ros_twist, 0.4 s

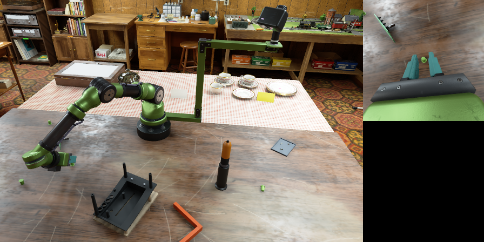R 302 -291 808, -75 1 -67, 1 100 0, 28. Camera 1036 231 1515, -83 -7 -55, -10 99 2

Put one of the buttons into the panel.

twist: {linear: {x: 0.002, y: -0.003, z: -0.015}, angular: {x: 0.00, y: 0.01, z: -0.01}}
gripper: {position: 0.028}
